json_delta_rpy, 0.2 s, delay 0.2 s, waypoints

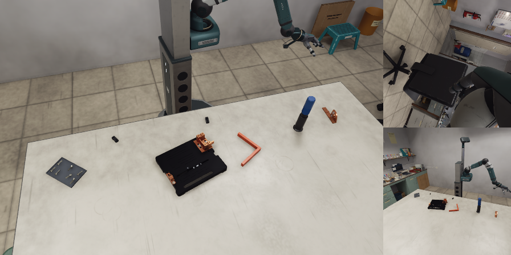R 700 -270 113, 42 -77 -47, 87 48 -1, 71, tips 15 -12 123, 15 105 124, 6 44 74. Base. Camera -489 -1307 1047, 23 60 -76, 94 -35 0

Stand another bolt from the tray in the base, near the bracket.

{"arm": {"position": {"x": -11.7, "y": -25.5, "z": 0.0}, "rotation": {"roll": 0.0, "pitch": 0.0, "yaw": -2.0}, "grip": 0.75, "thumb": {"thumb_x": -0.1, "thumb_y": 0.0, "thumb_z": 0.0}, "index": {"index_x": -0.1, "index_y": 0.3, "index_z": 0.1}, "middle": {"middle_x": 0.0, "middle_y": 0.0, "middle_z": -0.1}}, "base": {"forward": -33.3, "left": 0.0, "turn_left": -0.1}}
